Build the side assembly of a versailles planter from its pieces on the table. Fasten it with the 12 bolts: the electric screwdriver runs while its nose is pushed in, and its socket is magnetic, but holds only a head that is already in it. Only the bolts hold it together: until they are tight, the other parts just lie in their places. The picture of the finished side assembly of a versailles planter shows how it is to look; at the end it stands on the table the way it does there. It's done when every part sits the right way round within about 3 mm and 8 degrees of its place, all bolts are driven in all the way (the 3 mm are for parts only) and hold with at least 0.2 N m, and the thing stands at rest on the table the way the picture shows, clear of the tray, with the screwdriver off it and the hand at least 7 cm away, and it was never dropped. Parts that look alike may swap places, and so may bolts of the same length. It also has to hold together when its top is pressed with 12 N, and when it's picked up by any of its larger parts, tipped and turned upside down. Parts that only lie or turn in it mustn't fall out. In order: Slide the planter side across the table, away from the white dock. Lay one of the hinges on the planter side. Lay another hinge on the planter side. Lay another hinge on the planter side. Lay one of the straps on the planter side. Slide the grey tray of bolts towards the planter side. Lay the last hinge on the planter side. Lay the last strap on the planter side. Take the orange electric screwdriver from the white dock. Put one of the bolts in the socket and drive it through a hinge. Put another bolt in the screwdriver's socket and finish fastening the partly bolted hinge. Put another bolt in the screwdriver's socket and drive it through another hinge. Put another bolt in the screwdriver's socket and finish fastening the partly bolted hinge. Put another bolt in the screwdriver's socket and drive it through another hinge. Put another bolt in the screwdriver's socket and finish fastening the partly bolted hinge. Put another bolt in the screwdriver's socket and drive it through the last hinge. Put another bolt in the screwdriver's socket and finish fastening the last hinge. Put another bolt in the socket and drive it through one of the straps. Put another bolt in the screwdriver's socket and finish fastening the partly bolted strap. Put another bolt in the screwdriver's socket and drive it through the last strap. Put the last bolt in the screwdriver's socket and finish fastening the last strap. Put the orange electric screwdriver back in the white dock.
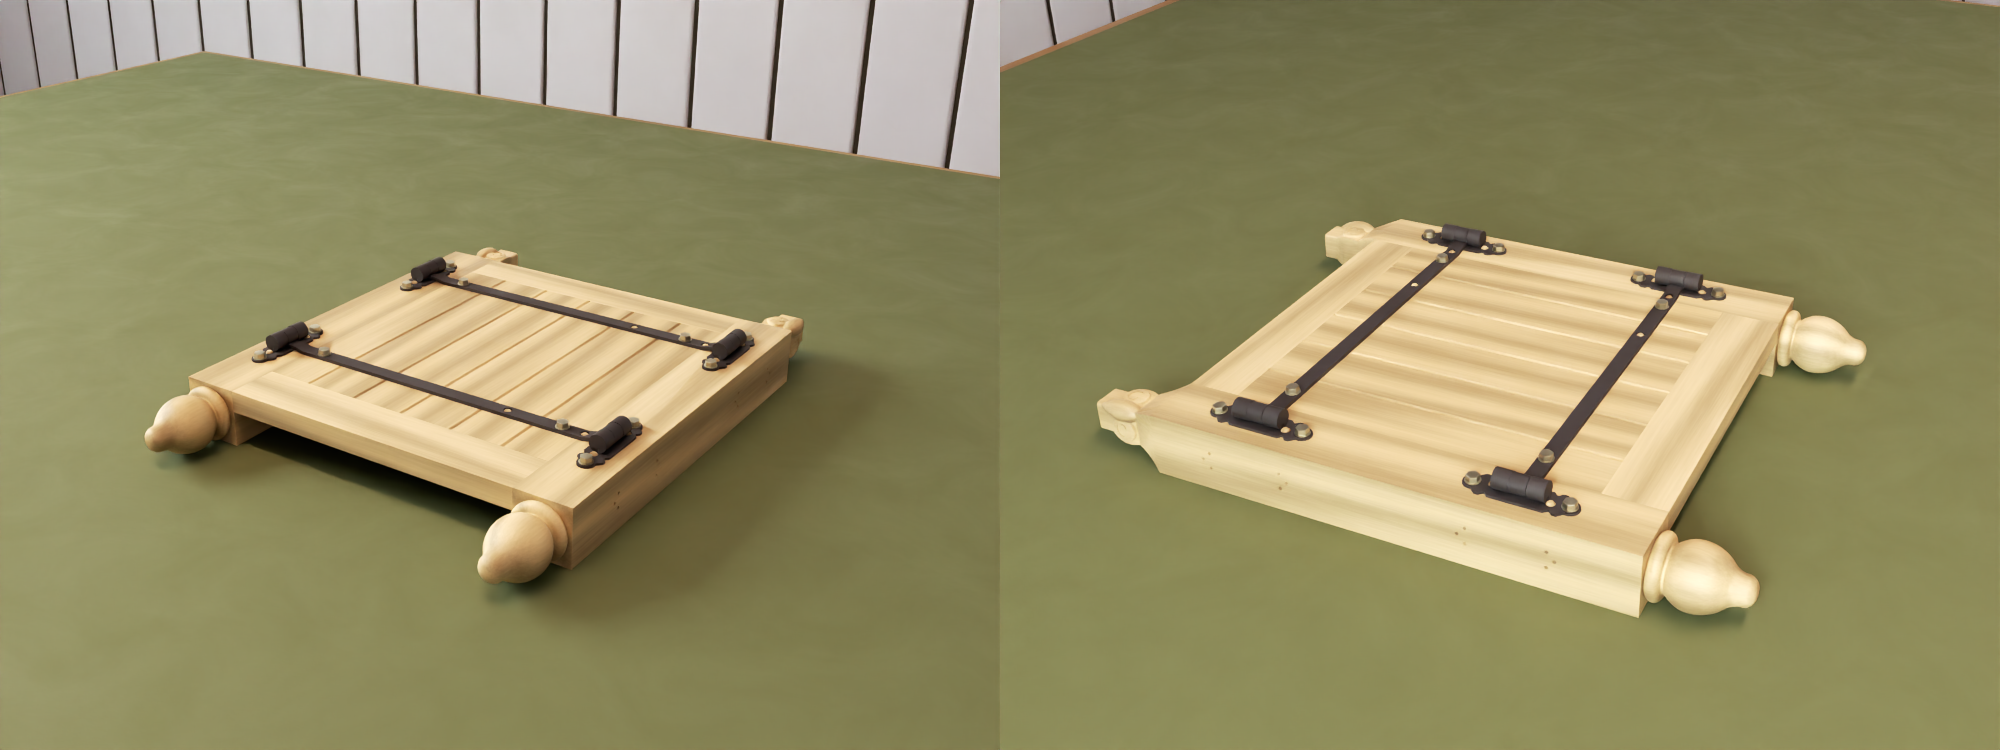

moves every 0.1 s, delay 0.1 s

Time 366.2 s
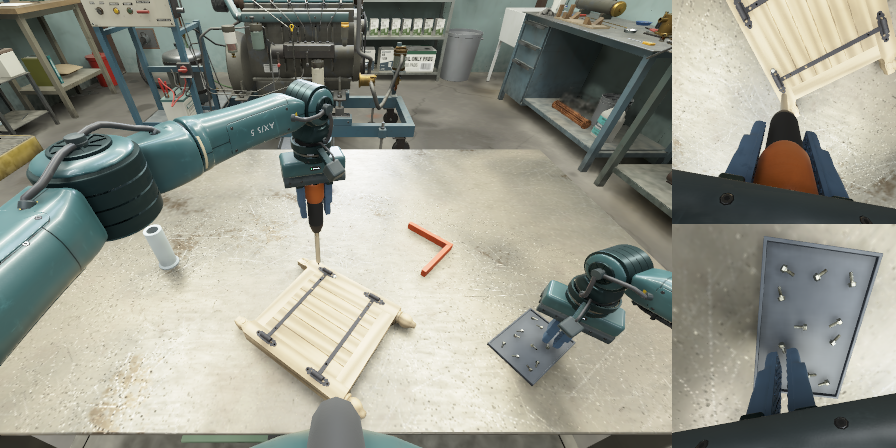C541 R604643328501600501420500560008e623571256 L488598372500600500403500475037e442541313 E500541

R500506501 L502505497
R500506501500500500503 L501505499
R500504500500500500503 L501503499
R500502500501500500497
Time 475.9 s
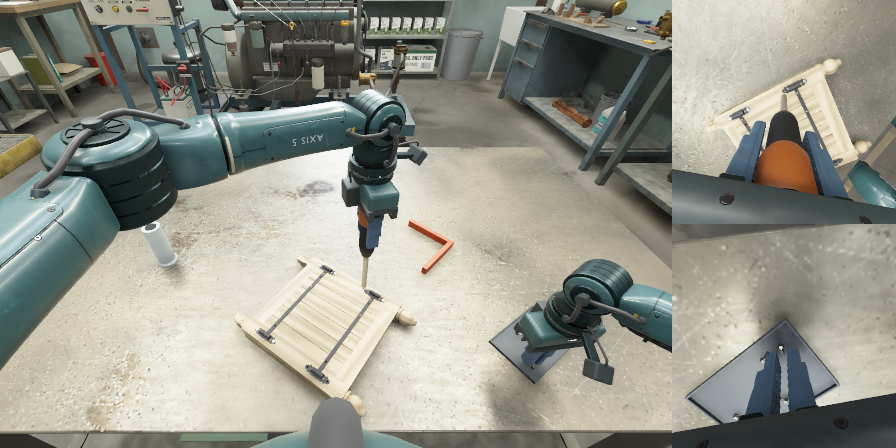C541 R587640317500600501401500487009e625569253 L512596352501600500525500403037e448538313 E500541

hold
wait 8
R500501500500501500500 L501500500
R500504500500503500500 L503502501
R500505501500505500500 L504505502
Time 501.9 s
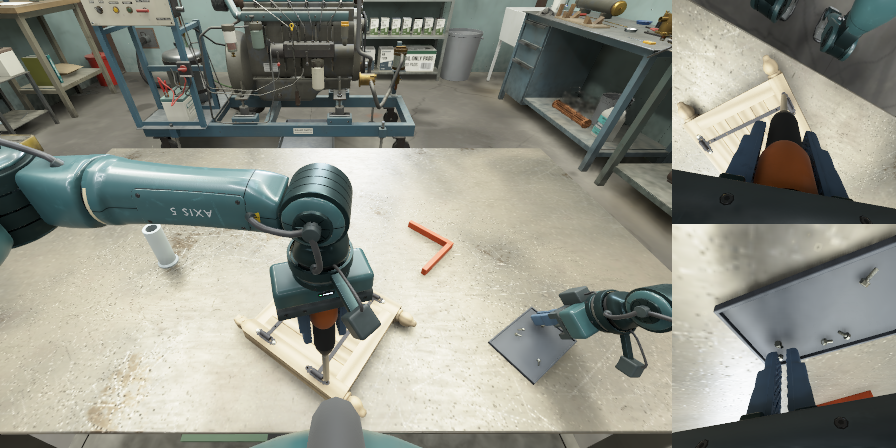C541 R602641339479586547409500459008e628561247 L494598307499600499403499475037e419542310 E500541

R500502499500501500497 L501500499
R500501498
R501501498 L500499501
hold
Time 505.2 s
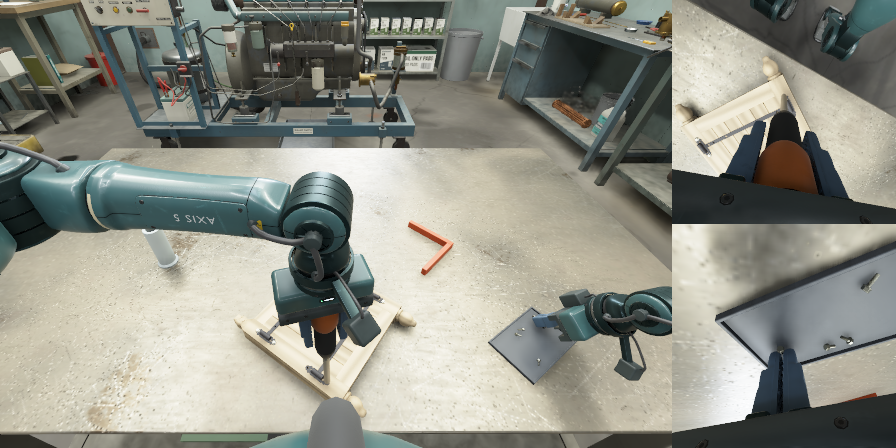C541 R602642338480586547408500461002e629561247 L495600307499600499403499475037e419543310 E500541

R494468499501492497500 L499507499
R486474497503481494500 L499506500
R477484495506469490500 L500505500
R471492494508460487500
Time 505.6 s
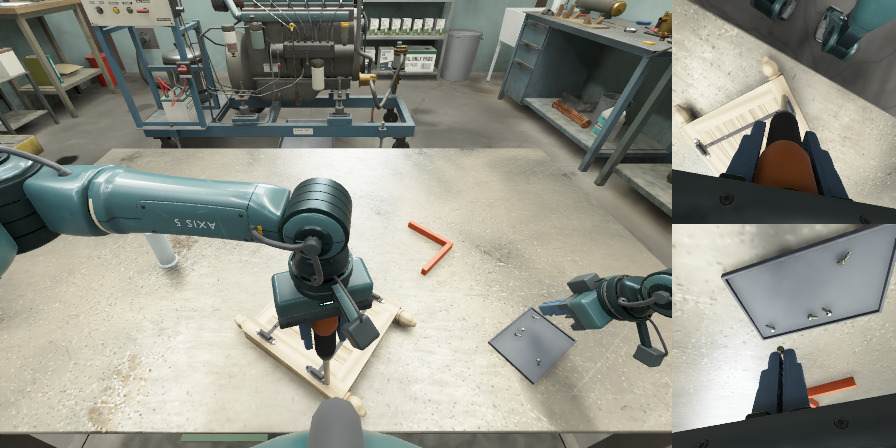C541 R599630337478586546415506448002e630555245 L495602307500600499403500475037e419544310 E500541

R467497493510455486500
R466500492512453486500 L499505499
R467500492513453487500
R467500492514454487500
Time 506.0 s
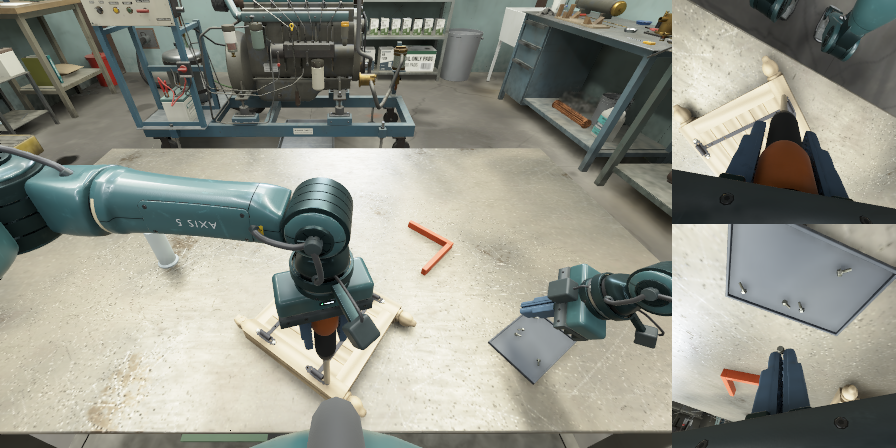C541 R586628334467585541465529411002e630556246 L495602307500600499403499475037e419544310 E500541

R466500492516454488500 L500505500
R466499491517454489500
R467499492518454489500
R466499492520454490500
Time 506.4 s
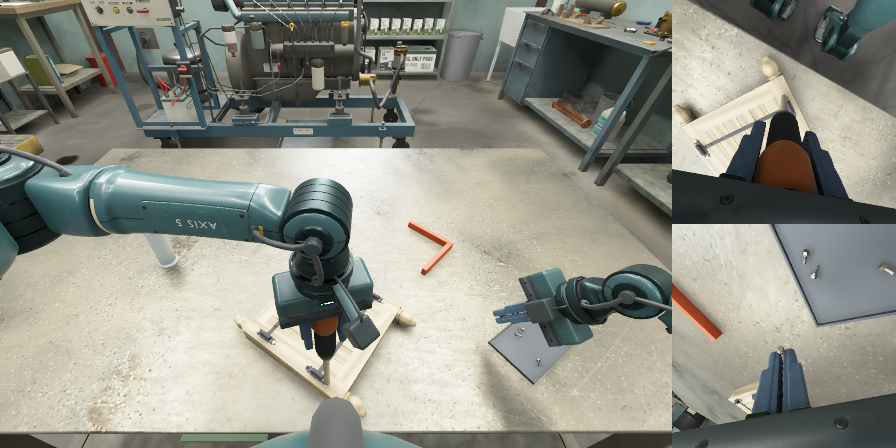C541 R572628330457584534533550420002e629559248 L495602307500600499403499475037e419544310 E500541

R466499492521455491500
R467499492522455492500
R467499492523455492500
R467499492524456493500 L499505500
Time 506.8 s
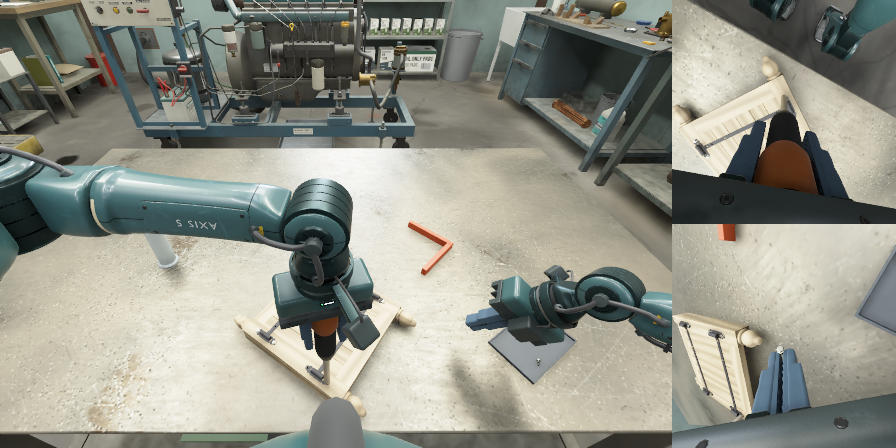C541 R559628327448581527578558476002e627564251 L495602307500600499403499475037e419544310 E500541

R467499492525457494500
R467499492526457495500
R466499492528458496500
R466499492529458497500
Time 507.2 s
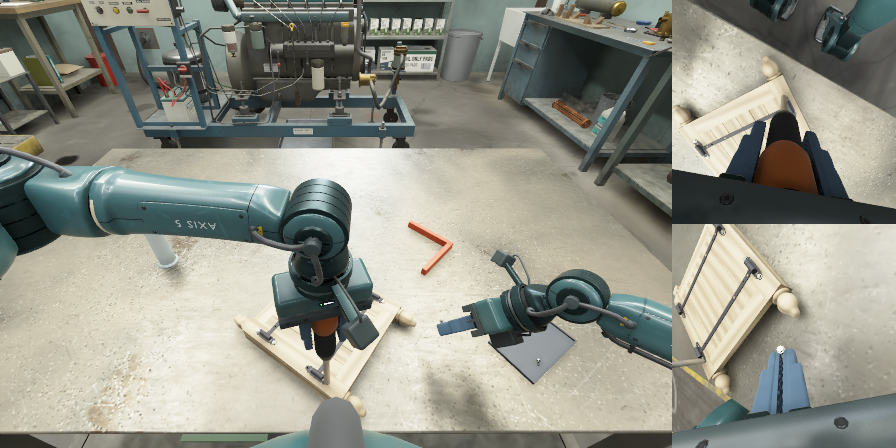C541 R547628324441578521578548539002e624570255 L495602307500600499403500475037e419544310 E500541

R467499492528460498500 L500505499
R467501494526465498500
R466504497522472499500
R465509500514482500500e482517518 L499505500
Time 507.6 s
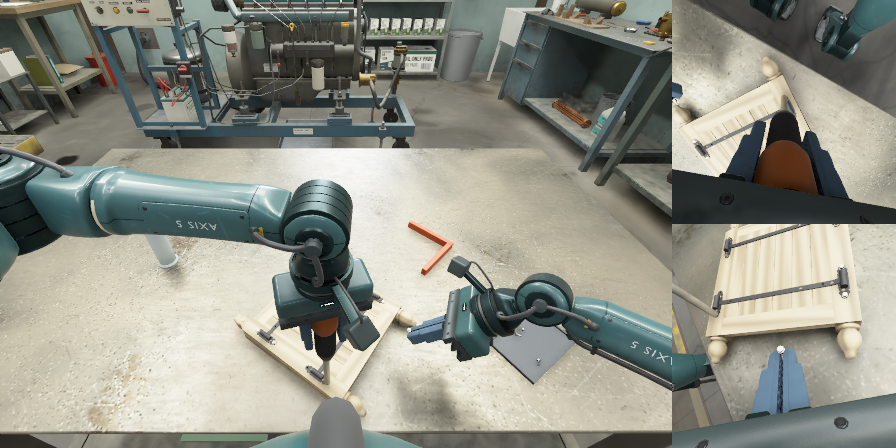C541 R530627322433573515535513593002e619576260 L495602307500600499403499475037e419544310 E500541

R465512503506492500500
R467513505502498500500
R471512505
R481511504
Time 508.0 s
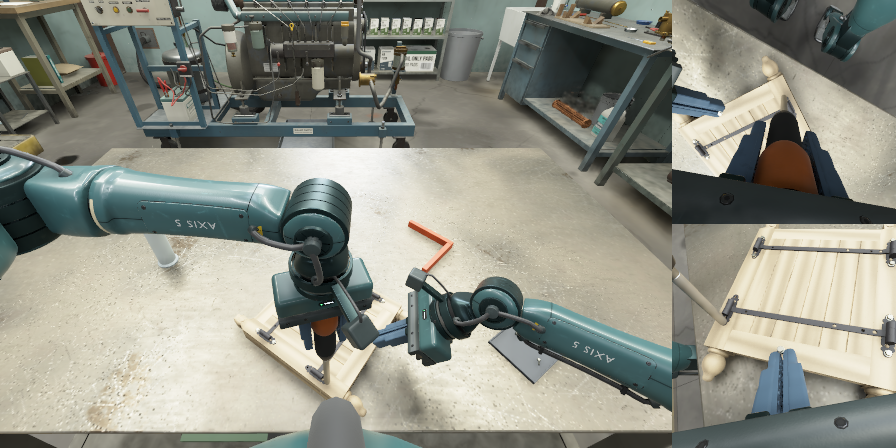C541 R515631323431571513518500598002e610584267 L495602307500600499403500475037e419544310 E500541

R491510502500500500500
R497508500 L500505499
R500507500
hold
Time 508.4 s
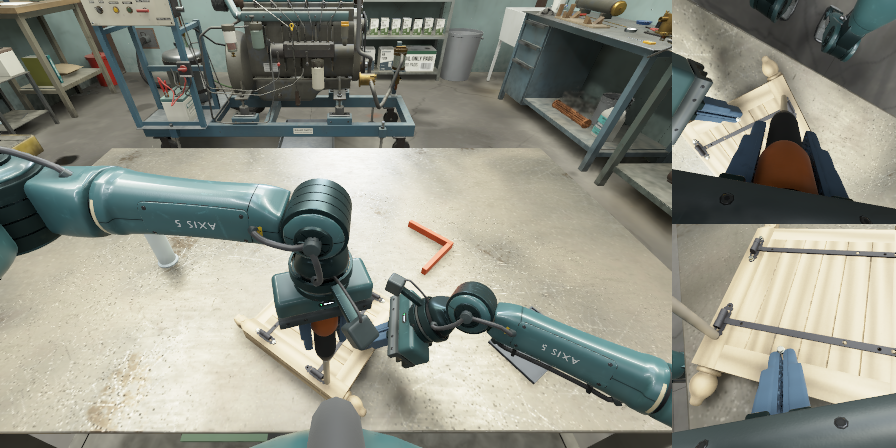C541 R510635324431571513518500598002e606587269 L495602307500600499403500475037e419544310 E500541

R501504500 L499505500
hold
hold
hold
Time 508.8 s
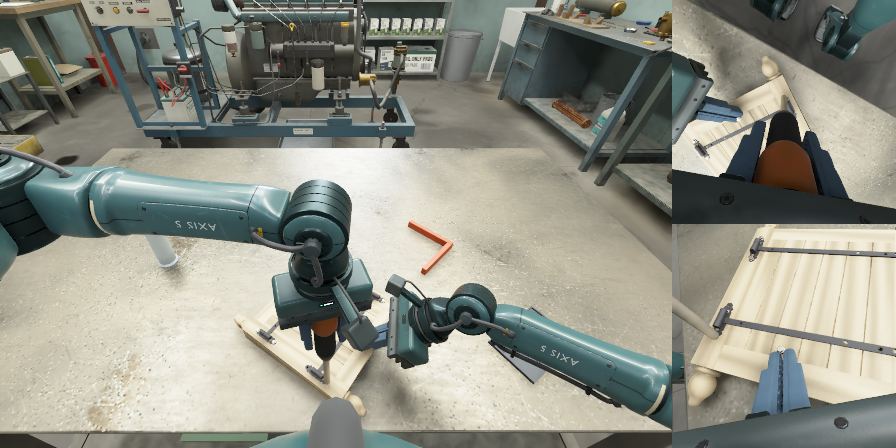C541 R510636324430571513518500598002e606587269 L495602307500600499403500475037e419544310 E500541

hold
hold
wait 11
L499503500
L499500500
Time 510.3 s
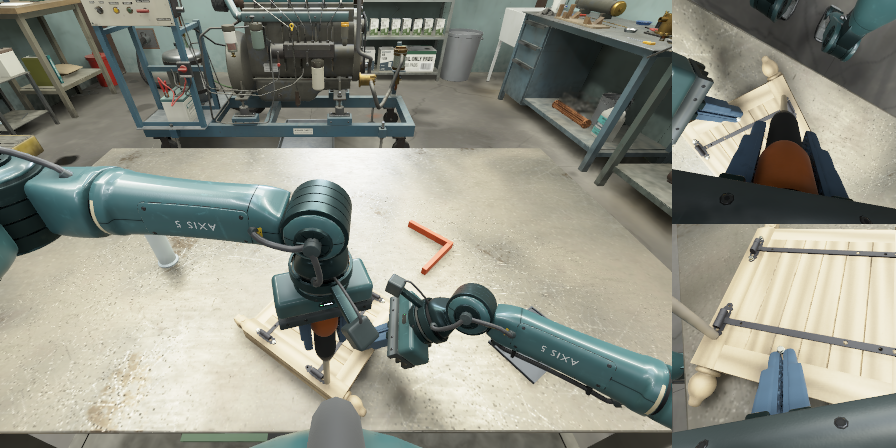C541 R510636324430571513518500598002e606587269 L495602307500600499403500475037e419544310 E500541

L499496500
L500494500
L500491500
L500485500
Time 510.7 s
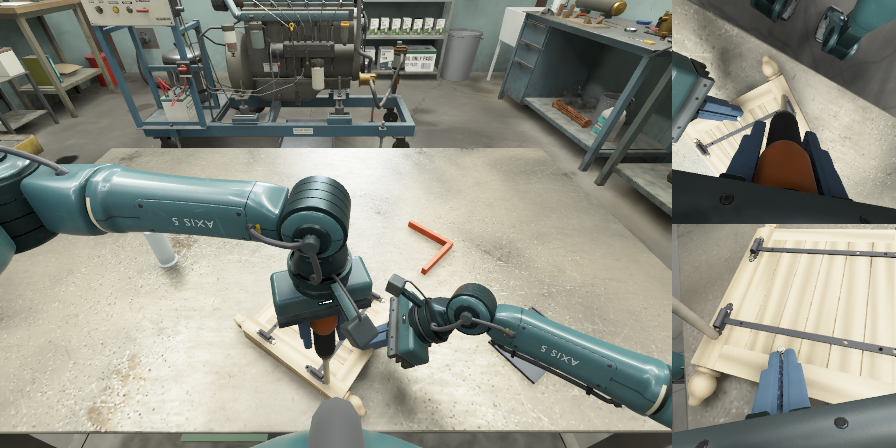C541 R510635324430571513518500598002e606587269 L494601307500600499403500475037e419543310 E500541

R502502500 L501483501
R506497499 L504483502
R512490498 L507482503
R518482497 L512476504
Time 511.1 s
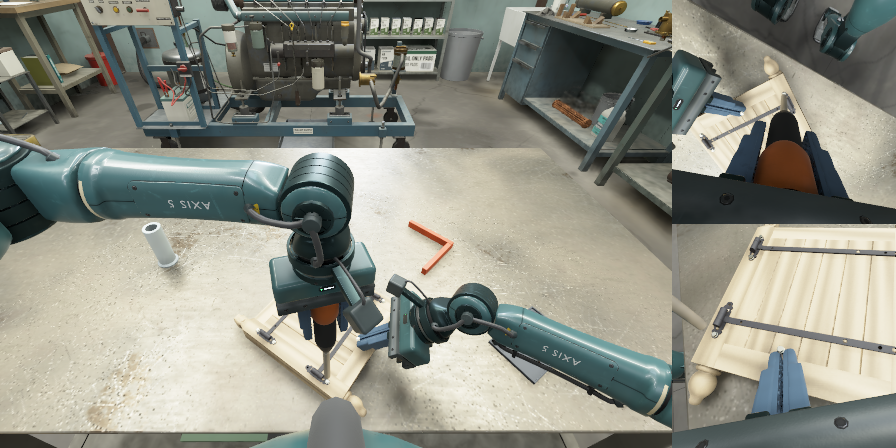C541 R511635323431571513518500598002e607587268 L495594307500600499403499475037e420540310 E500541

R525480495 L517471505
R533483493500500501500 L525470508
R537486492 L532475511
R536490493500500502500 L538485513
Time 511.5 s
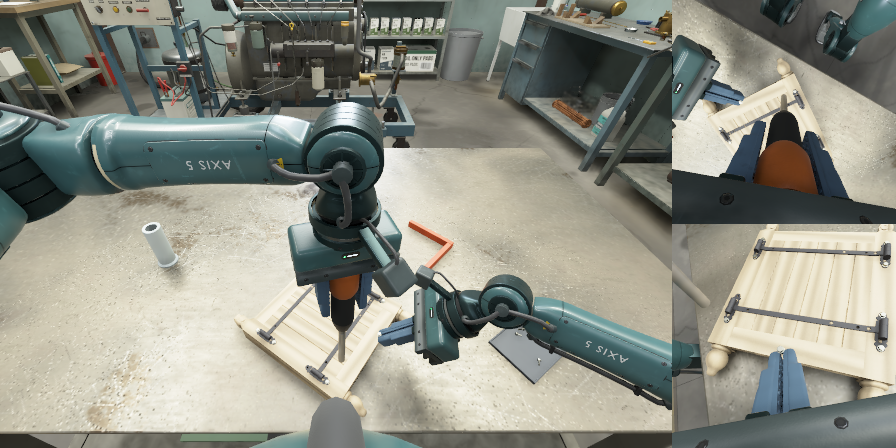C541 R521628321431571513519500598002e615580263 L502583309499600499403499475037e427534312 E500541

R530493494 L540495514
R522495496 L541500514
R514497497 L540502513
L537503513501500499500
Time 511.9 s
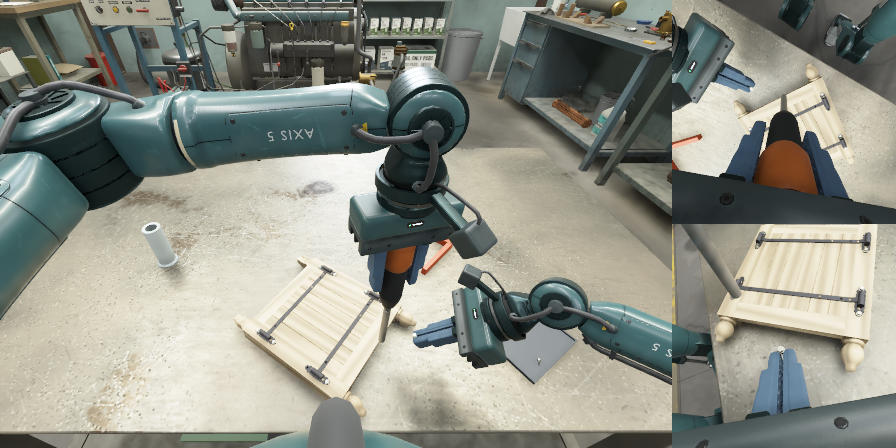C541 R534624319430570513519500598002e622572256 L519580315499600498403499475037e444532312 E500541

L531503511
L523502508
R500500500 L514501505
L506500502
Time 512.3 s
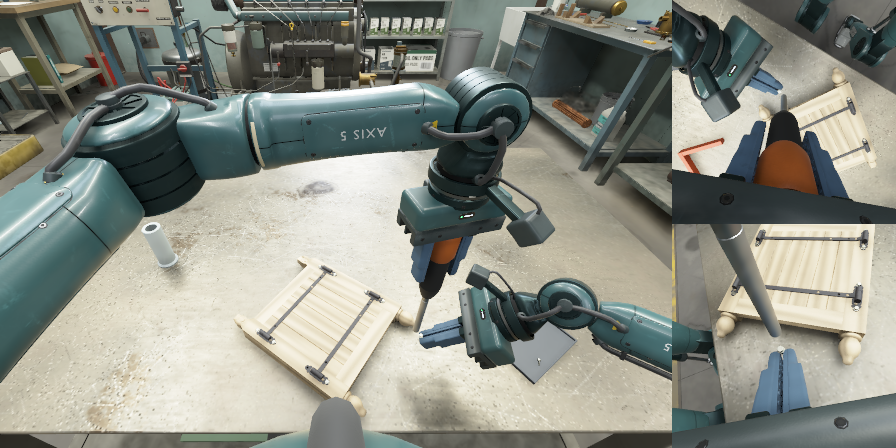C541 R535624318430570513518500598002e623571255 L532581319500600499403499475037e458532311 E500541

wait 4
L500499500
hold
hold
hold
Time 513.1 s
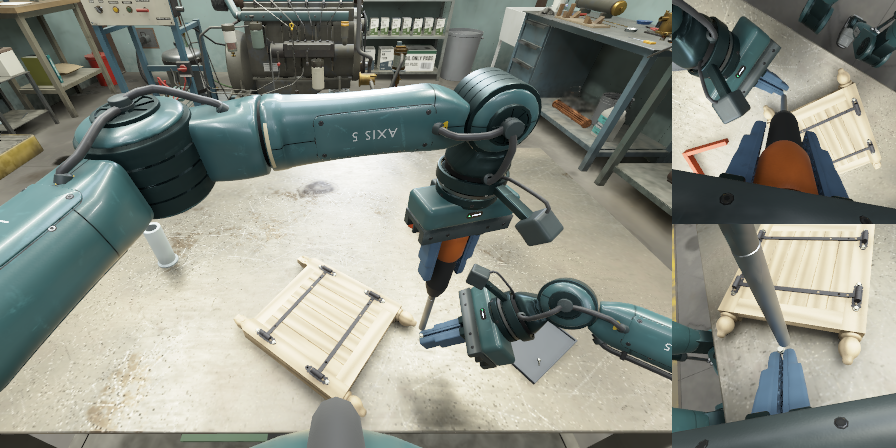C541 R536624318430570513519500598002e623570255 L534581320500600499403500475037e459532310 E500541

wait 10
L500499500500501500500
R500499501 L500501499500504500500
L500503498500507500500
R500498502 L500503498500509500500
R500498502 L500502499500509500500
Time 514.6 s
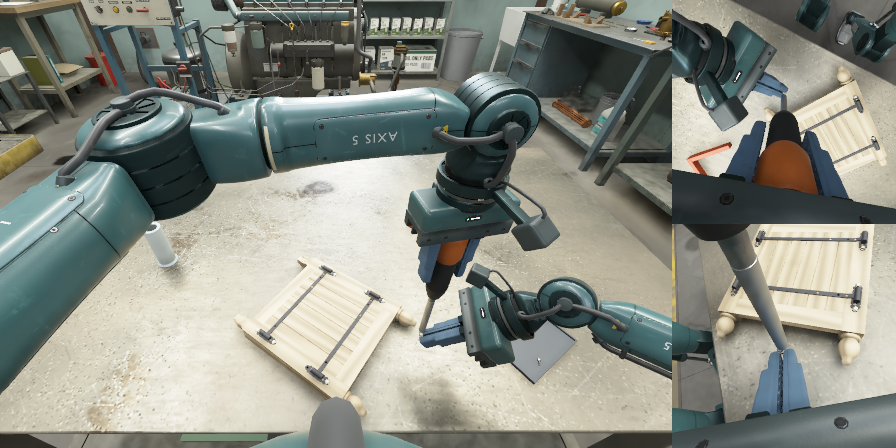C541 R536623318430570513518500598002e623571255 L534582319500600499402500482037e459532310 E500541

R500498501
hold
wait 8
R500499500
R500497500
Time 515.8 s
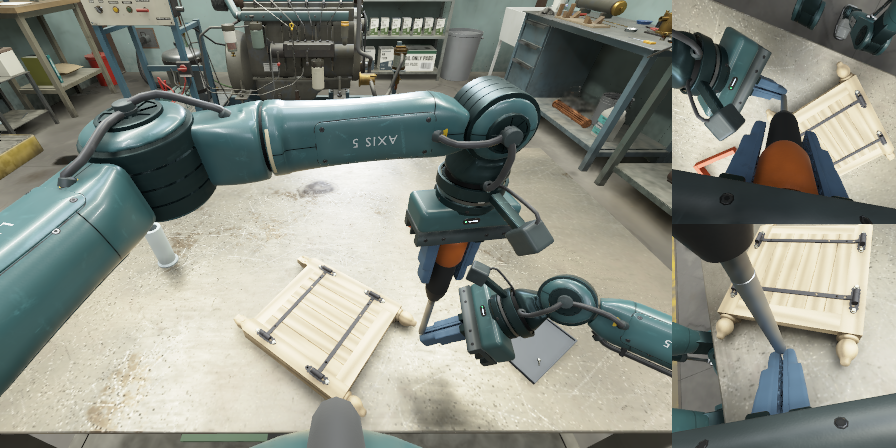C541 R536623319430570513519500598002e623570255 L534583319500600499401500488037e459533310 E500541

R500496500
hold
L500500500500492500500
L500500500500477500500
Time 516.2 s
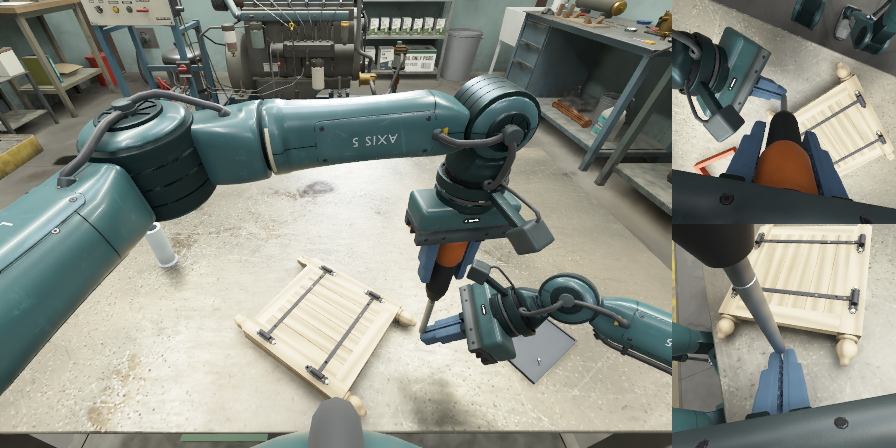C541 R536622319430570513519500598002e623570255 L534582319500600499401500488037e459533310 E500541

L500500499500466500500
L499500499500462500500
L499499499500461500500
R500499500 L500499499500461500500
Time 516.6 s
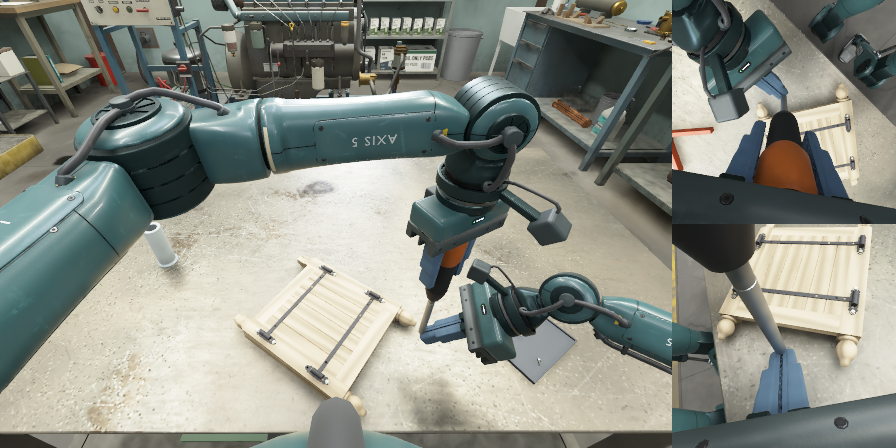C541 R536622319430570513519500598000e623570255 L534582319500600499415499447037e459532310 E500541

L500499499500462500500
L500500499500462500500
R500499500 L500500499500461500500
L500500499500462500500
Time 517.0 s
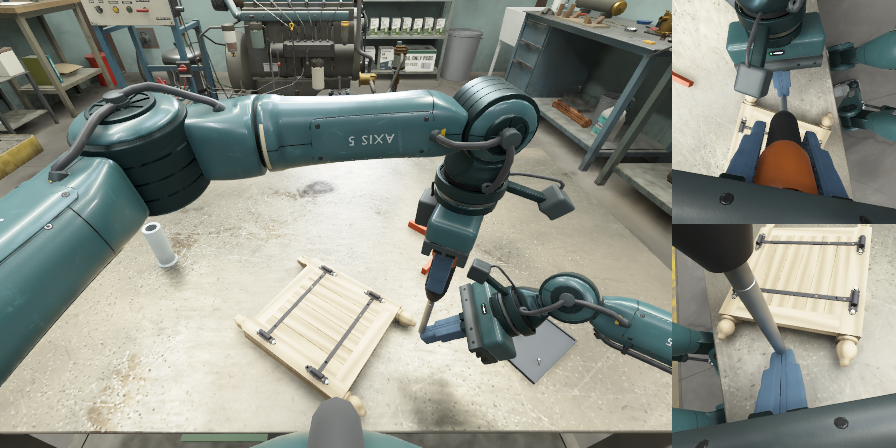C541 R536622319430570513518500598000e623570255 L533582319501600499457500410037e458531310 E500541

L500499499500462500500
L500500499500462500500
L500500499500470500500
L500500499500485500500
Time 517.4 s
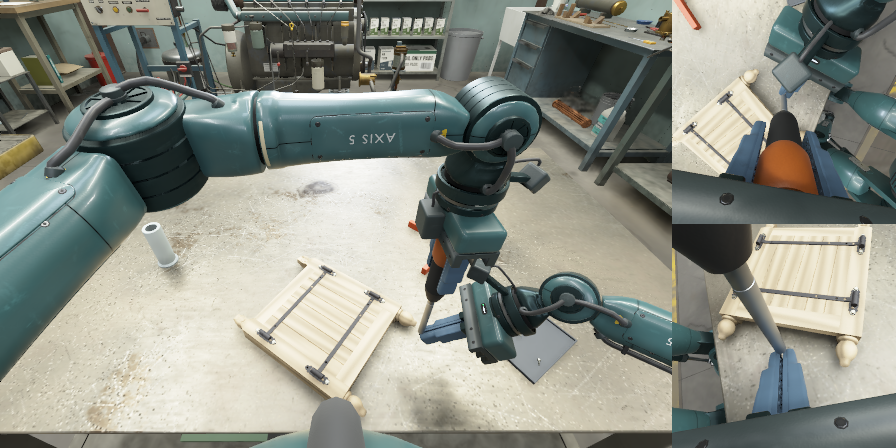C541 R536622319430570513518500598001e623570255 L533582318501600500512500401037e458530310 E500541

hold
hold
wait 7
L500498500
L500497500
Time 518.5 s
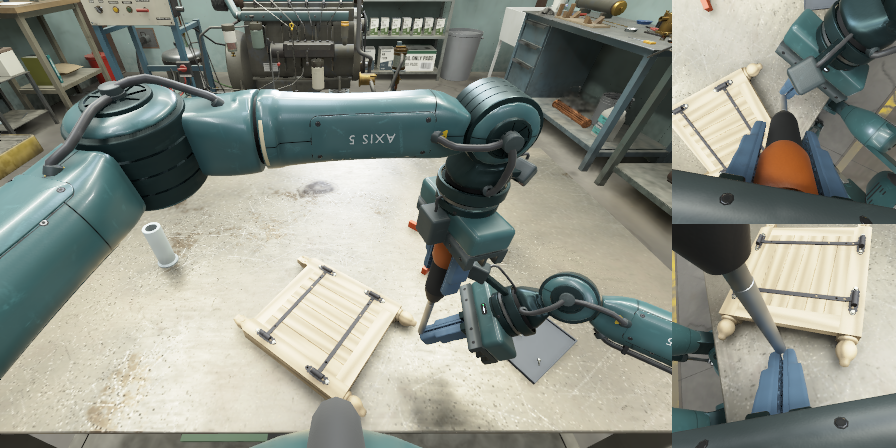C541 R536622319430570513518500598002e623570255 L533582318501600500525500403037e458530310 E500541

hold
hold
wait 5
L500498499
hold
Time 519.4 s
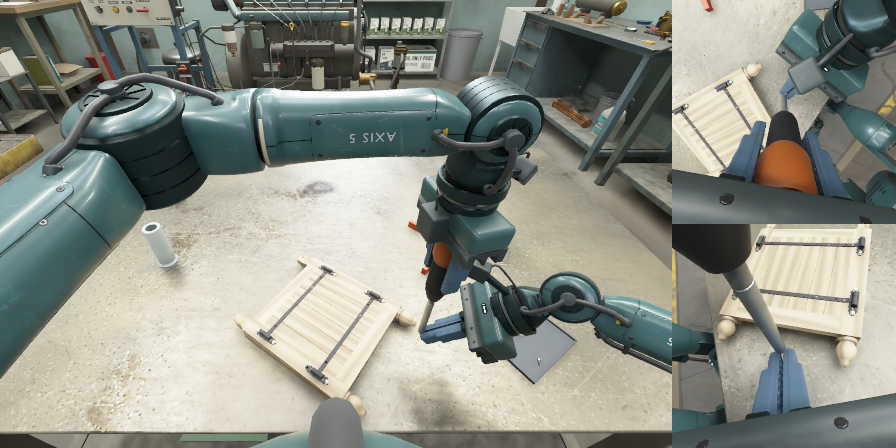C541 R536621319430570513518500598002e623570255 L533582318501600500525500403037e458529310 E500541

hold
hold
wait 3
R500501500500500500514
R500501500500500500506
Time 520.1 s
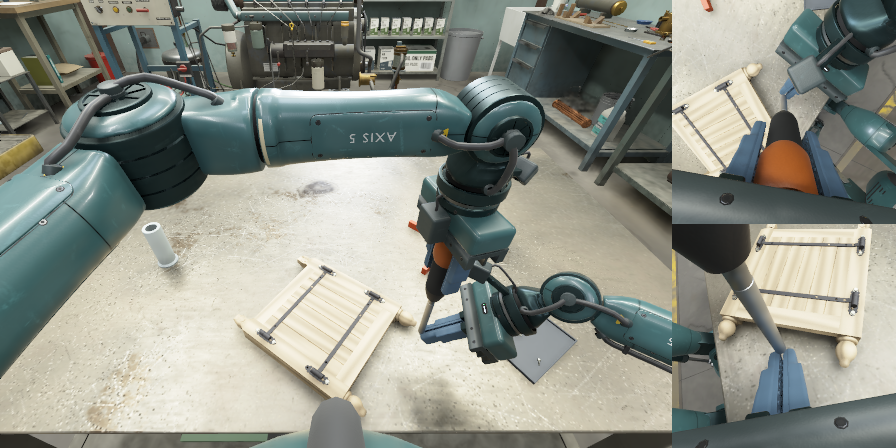C541 R536621319429570513518500598002e623570255 L533582318501600500525500403037e458529310 E500541

hold
hold
L500498500
L500495500
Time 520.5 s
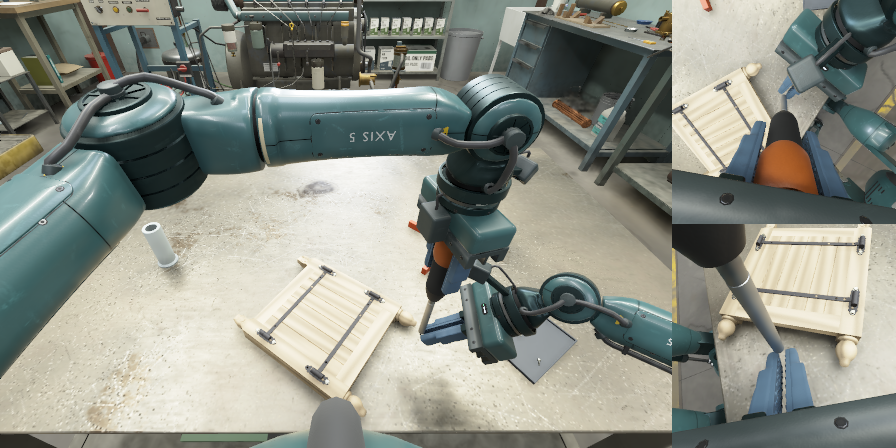C541 R536622319430570513518500598006e623570255 L533582318501600500525500403037e458529310 E500541

L500492500
L500490500
L500491500
hold
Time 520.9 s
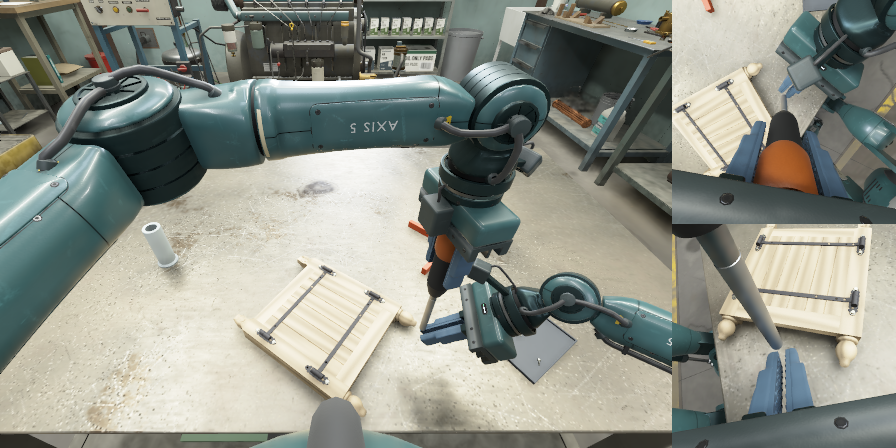C541 R536622319429570513518500598006e623570255 L533579318501600500525500403037e458528310 E500541

hold
hold
hold
hold
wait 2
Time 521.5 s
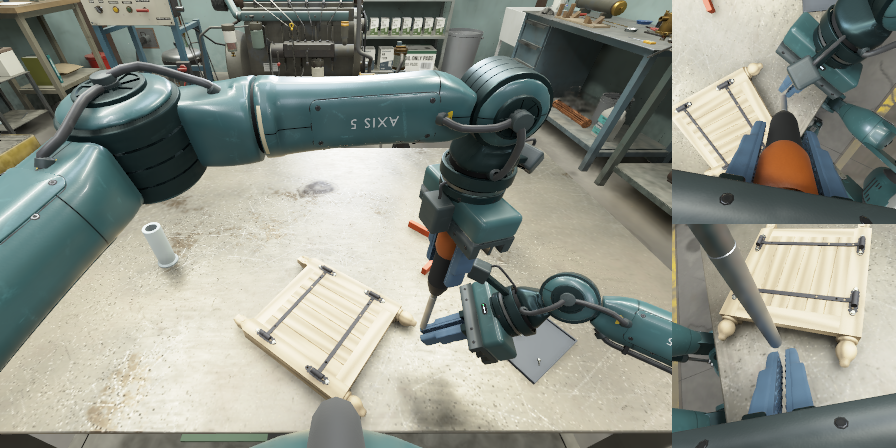C541 R536621319429570513518500598006e623570255 L533578318501600500525500403037e458528310 E500541

hold
hold
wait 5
R503497499 L495499499
R508491498 L488499498
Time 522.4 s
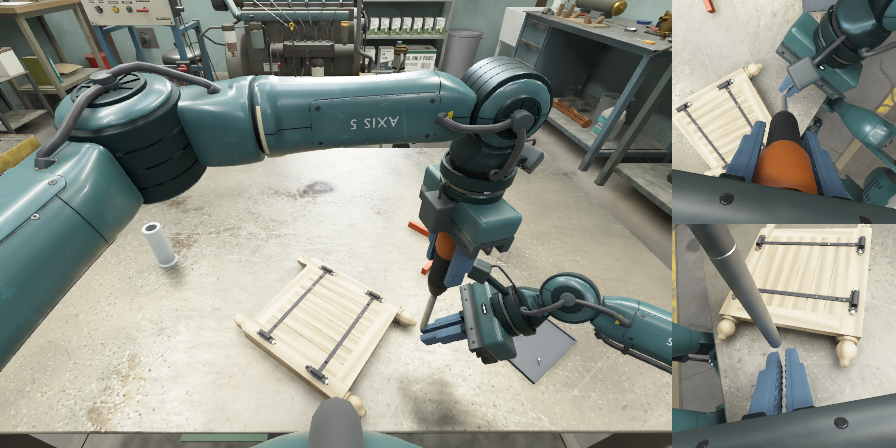C541 R536621319429570513518500598006e623570255 L533578318501600500525500403037e458528310 E500541

R516485497498501499500 L477499497
R523482497494504499500 L466499496
R528488498486511498500 L459498495
R531498498475520496500 L455498494
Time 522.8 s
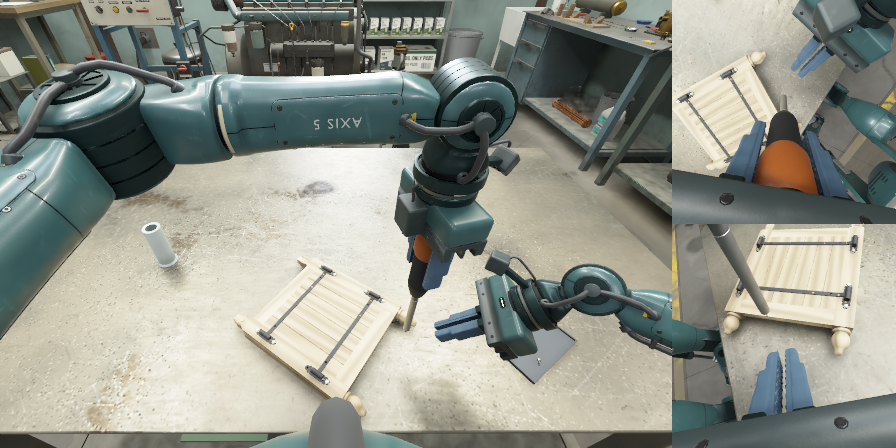C541 R542616318430571512521503598006e626564252 L524578317501600500525500403037e449528312 E500541

R534507498468527494500 L453499494499500500500
R535513498464532492500 L453500494
R535515499463535490500 L455504494
R535515499465537489500 L459508495
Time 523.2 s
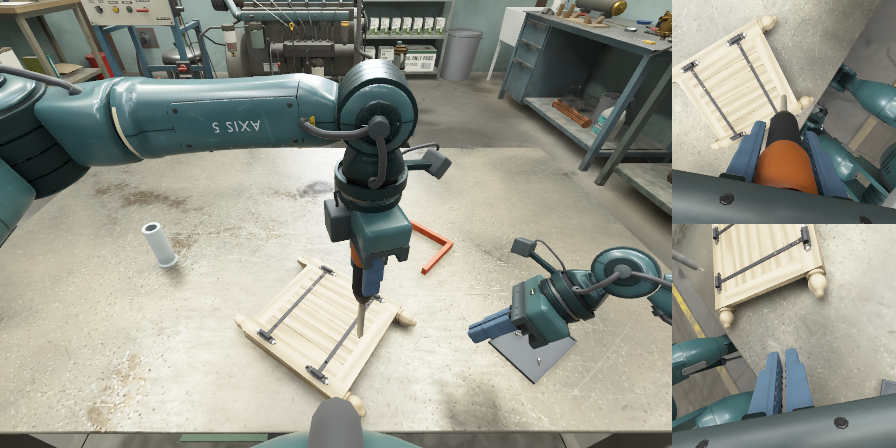C541 R557618316439579504556539573006e628559251 L504578315501600500525499403037e429528311 E500541

R536515499467538487500 L466514496
R536515499468539485500 L473520496
R535515499470540484500 L480524497
R536516498472541482500 L485527498
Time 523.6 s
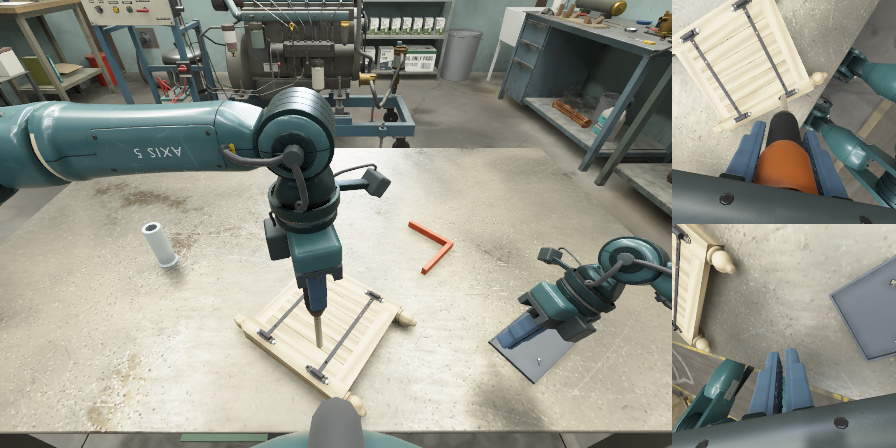C541 R572624315453588491587548508006e628559253 L490584313501600500525499403037e414532308 E500541

R535515498475540481500 L488524498
R534514499478539481500 L491519498
R528516499484532484500 L495510499
R518521499490521489500 L498503500
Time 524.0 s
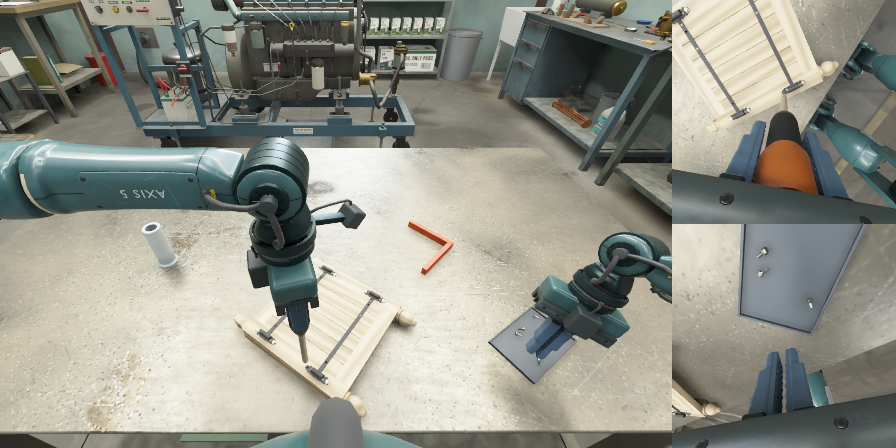C541 R586630314468593480581515443006e627560256 L484595312501600499525499403037e409538306 E500541

R509523500495511494500 L500500500
R504520500498504497500
R501513500
hold
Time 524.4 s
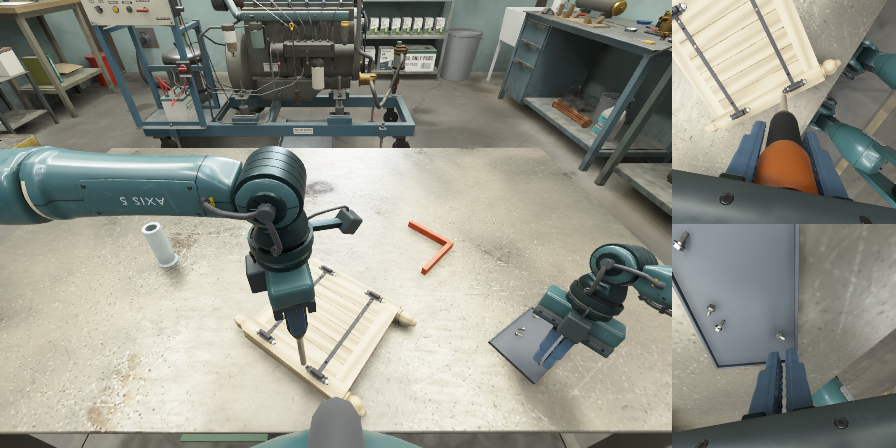C541 R591639313474593476568501426006e625564258 L484596312501600499525499403037e408539306 E500541

R500501500500500500500
hold
hold
hold
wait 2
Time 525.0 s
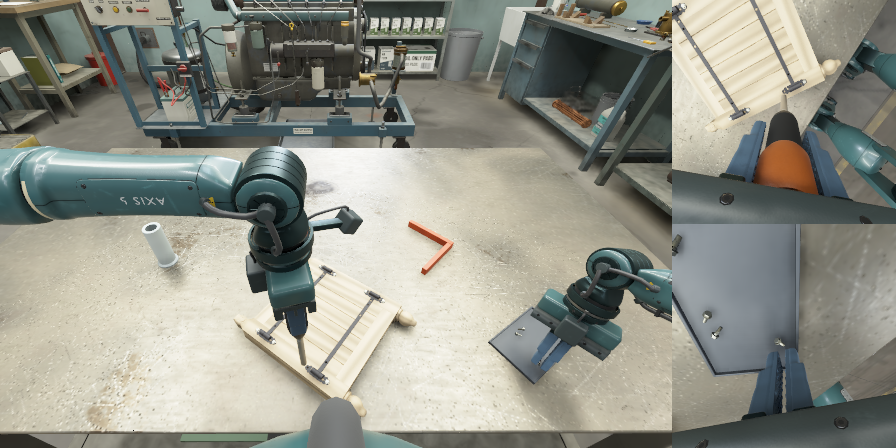C541 R591640313474594476568500426006e625564259 L484596312501600499525499403037e408539306 E500541

hold
hold
hold
hold
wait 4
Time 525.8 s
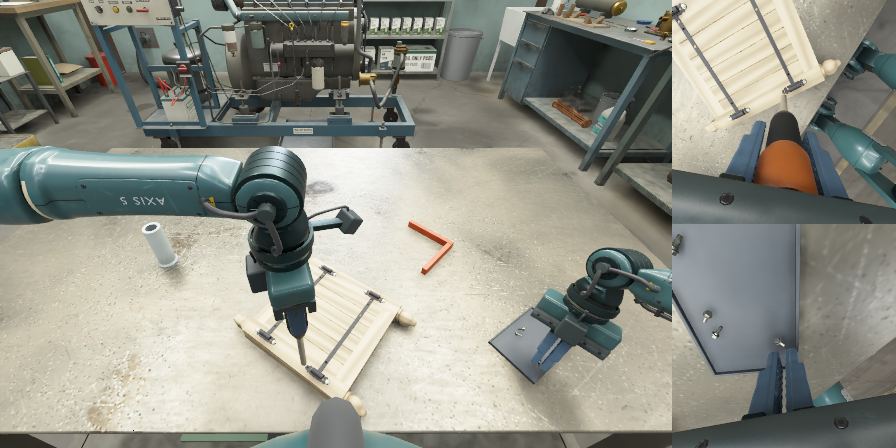C541 R591640313474594476568500426006e625564259 L484596312501600499525499403037e408539306 E500541

hold
hold
hold
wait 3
R500500500499499501500 L502501500
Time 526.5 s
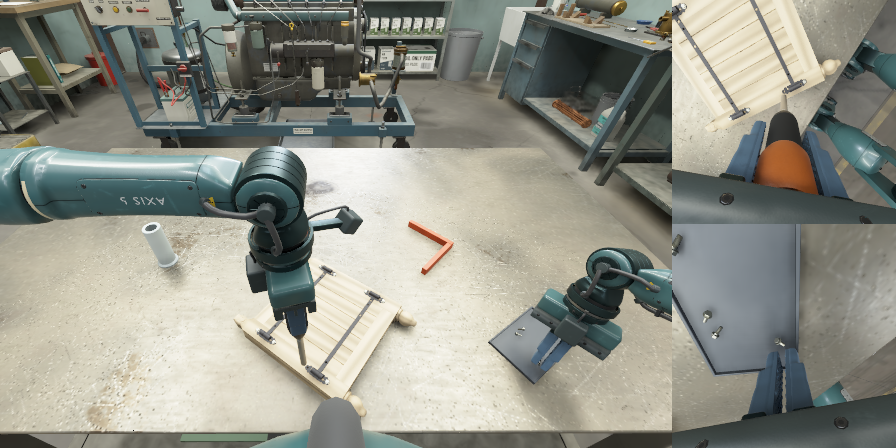C541 R591640313474594476568500426006e625564259 L484596312501600499525499403037e408539306 E500541

R500501500497498503500 L504505500e504499502
R500501500494496506500 L503507500
R500502500493495507500 L502506501
R499502500494496506500 L501504500
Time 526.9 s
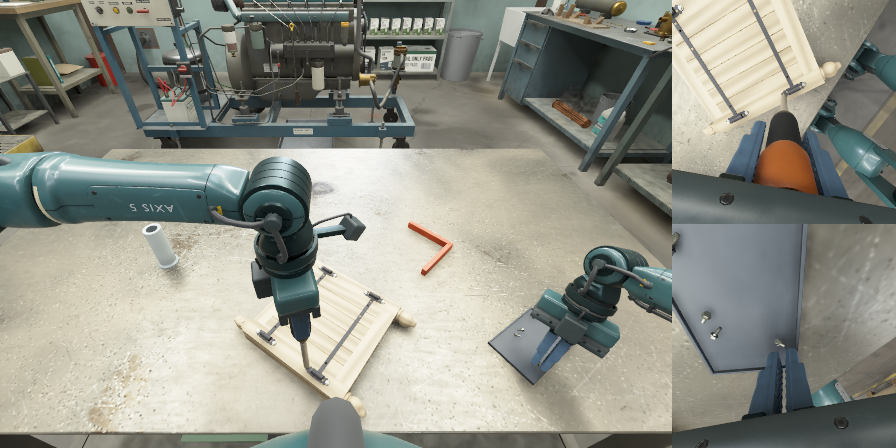C541 R592641314469590470571500429006e623566261 L485599312501600499525499403037e409539306 E500541

R499501500495497505500 L501501500
R500501500497498503500
L500500501
R501502500 L499499500
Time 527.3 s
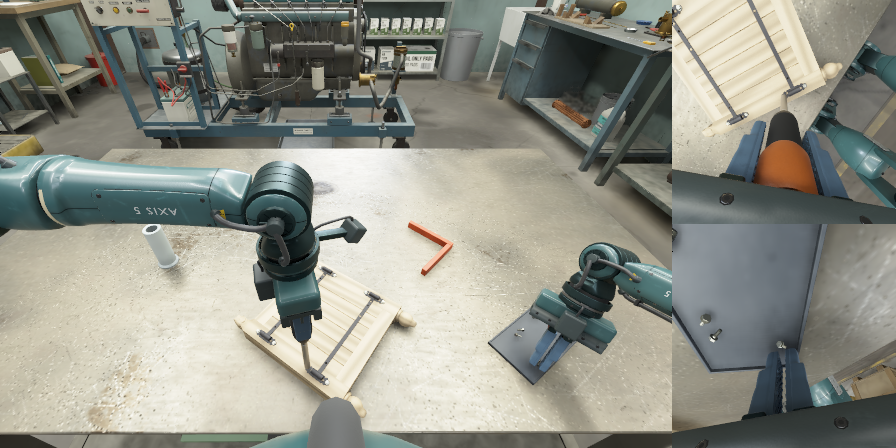C541 R591642314465586463573501432006e620569264 L485600312501600500525499403037e410540307 E500541

R501504500500500500500
L499499499
R500503500 L500499499
R500503500
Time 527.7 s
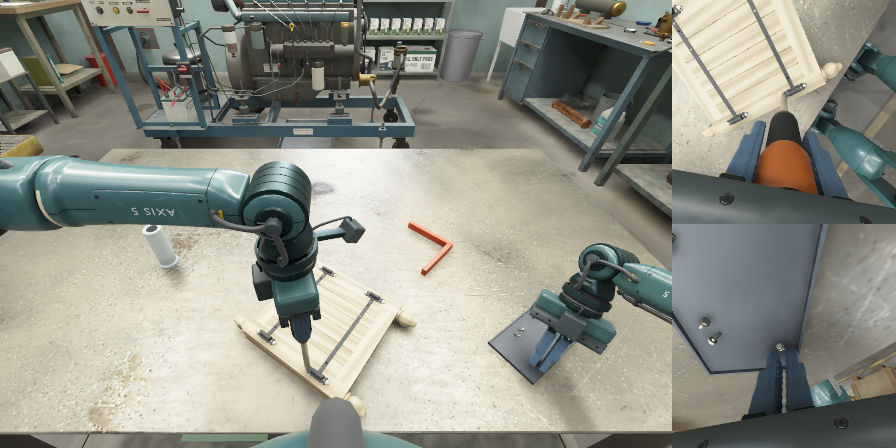C541 R592642314465586463574501432006e620569265 L485600312501600500525500403037e410540307 E500541

R501502501 L501499500
L500500500
hold
L500500500
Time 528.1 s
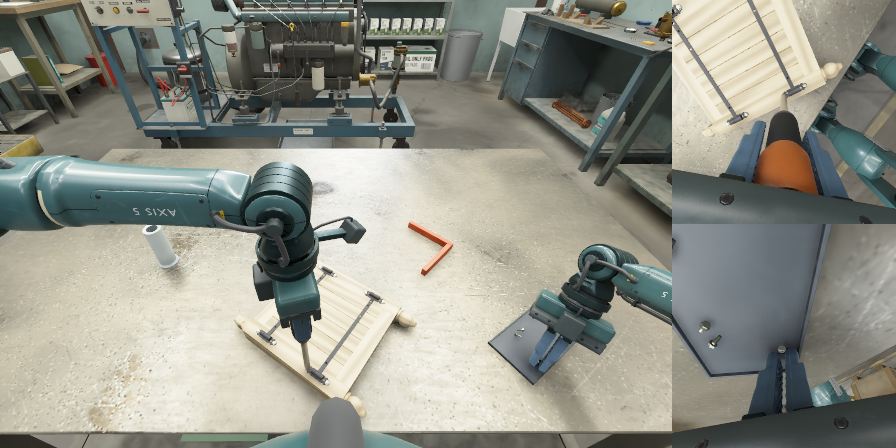C541 R592643314465586463574501432006e620570265 L485600312501600500525499403037e410540307 E500541

R501501500500500500494
hold
hold
hold
